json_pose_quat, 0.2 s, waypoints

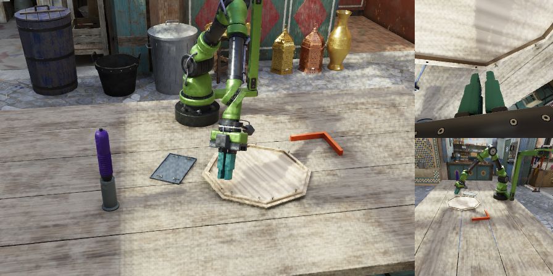R 486 10 824, 44 -17 -88, 64 75 17, 11. Camera 1481 -205 1527, -86 14 -50, 16 99 1
{"arm": {"position": [0.486, 0.010, 0.824], "rotation": [0.242, 0.353, 0.904, 0.000], "gripper": 0.011}}

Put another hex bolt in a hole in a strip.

{"arm": {"position": [0.477, -0.003, 0.826], "rotation": [0.201, 0.411, 0.888, 0.042]}}
